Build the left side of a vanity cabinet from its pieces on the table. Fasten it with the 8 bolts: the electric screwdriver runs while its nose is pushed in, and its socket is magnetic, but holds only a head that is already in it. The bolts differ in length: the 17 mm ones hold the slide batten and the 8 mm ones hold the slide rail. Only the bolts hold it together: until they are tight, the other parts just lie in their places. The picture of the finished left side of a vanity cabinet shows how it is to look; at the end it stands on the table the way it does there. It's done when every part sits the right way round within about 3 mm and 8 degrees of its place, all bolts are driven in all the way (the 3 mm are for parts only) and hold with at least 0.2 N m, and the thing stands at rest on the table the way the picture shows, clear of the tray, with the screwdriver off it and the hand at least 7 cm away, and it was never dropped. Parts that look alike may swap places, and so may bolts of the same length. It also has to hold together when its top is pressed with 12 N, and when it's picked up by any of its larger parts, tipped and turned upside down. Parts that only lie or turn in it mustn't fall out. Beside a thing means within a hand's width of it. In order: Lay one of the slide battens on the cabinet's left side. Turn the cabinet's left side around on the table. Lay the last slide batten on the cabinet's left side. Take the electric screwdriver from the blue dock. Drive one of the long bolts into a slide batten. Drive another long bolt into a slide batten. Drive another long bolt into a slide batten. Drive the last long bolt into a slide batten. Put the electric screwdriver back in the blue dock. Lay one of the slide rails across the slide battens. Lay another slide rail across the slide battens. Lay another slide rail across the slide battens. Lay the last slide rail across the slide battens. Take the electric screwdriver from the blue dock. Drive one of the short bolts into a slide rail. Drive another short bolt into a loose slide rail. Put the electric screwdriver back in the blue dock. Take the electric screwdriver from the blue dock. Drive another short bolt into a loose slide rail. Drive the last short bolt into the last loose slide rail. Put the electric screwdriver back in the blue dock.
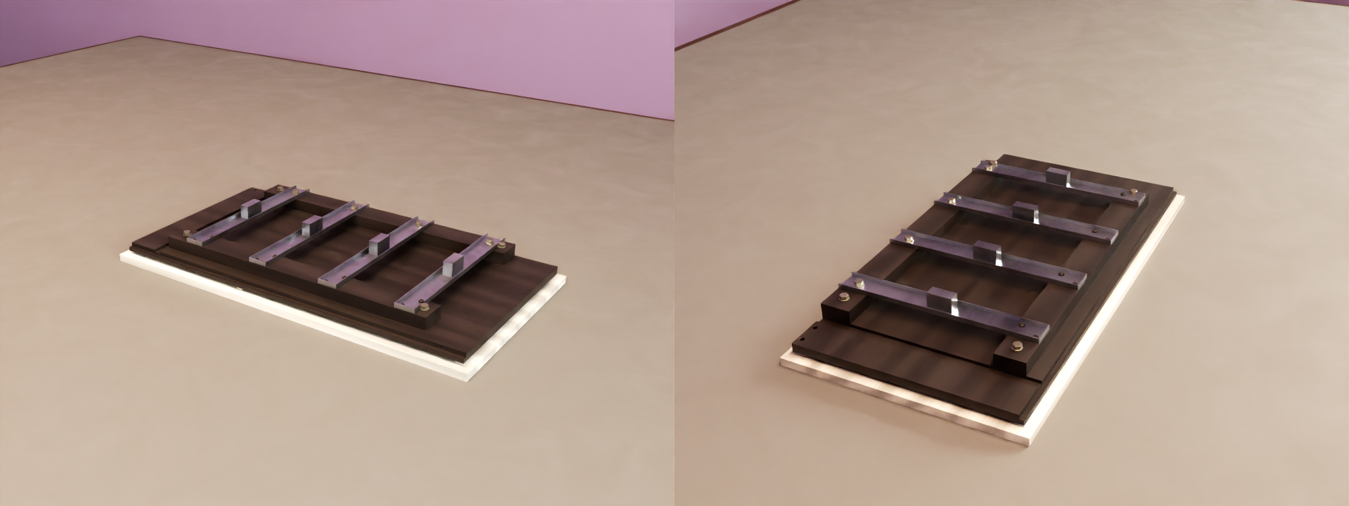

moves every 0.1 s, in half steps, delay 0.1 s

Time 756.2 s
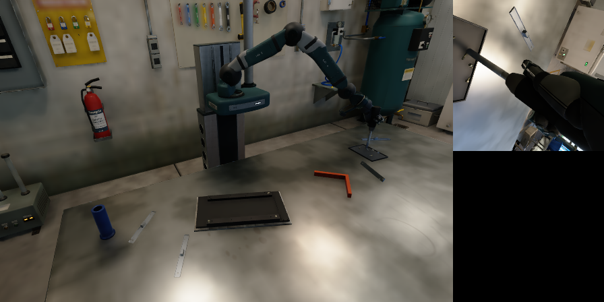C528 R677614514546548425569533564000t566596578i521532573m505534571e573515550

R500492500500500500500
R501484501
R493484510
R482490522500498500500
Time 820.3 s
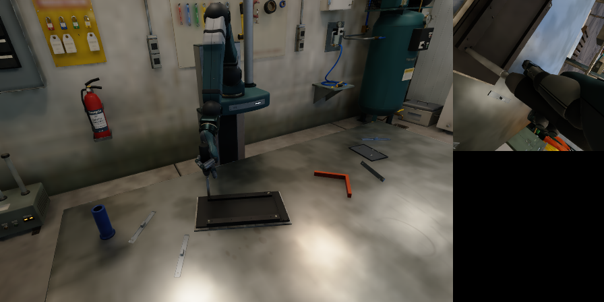C528 R468607423430548448570533436000t566596578i521532573m505534571e492495513

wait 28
R500498500
R500496500
R500494497
hold
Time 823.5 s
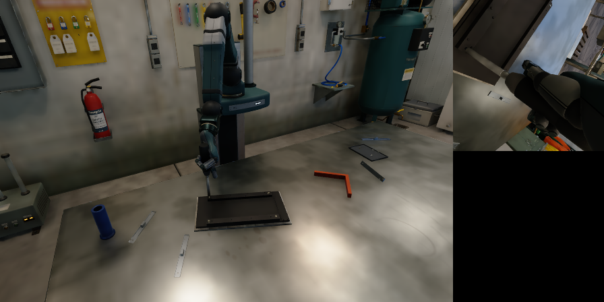C528 R467607423429548447570533436000t566596578i521532573m505534571e492494513

hold
R503500500
hold
hold
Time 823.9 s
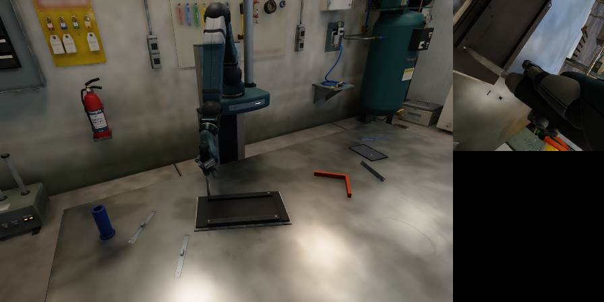C528 R468607423430548447570533436000t566596578i521532573m505534571e492495513

R503502500
hold
hold
hold
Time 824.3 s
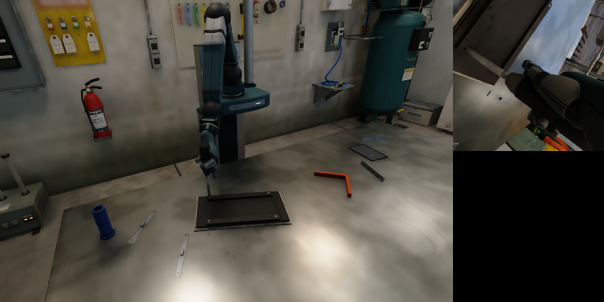C528 R468608423430548447570533436000t566596578i521532573m505534571e492495513

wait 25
Ri500502498m500501498
Ri501502497m500501497
Ri501501495m500501496
Ri501501494m500501494
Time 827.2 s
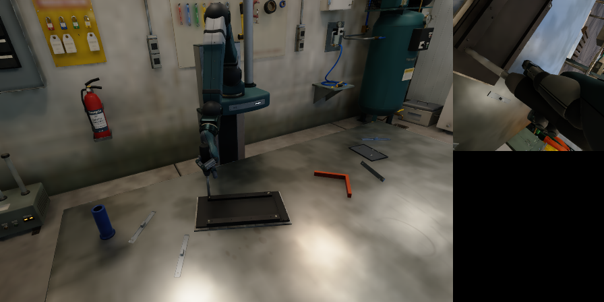C528 R468608423430548447570533436000t566596578i521532574m505534572e492495513

R501502499
R501504499i500502490m500502488
R501504499
R501506499
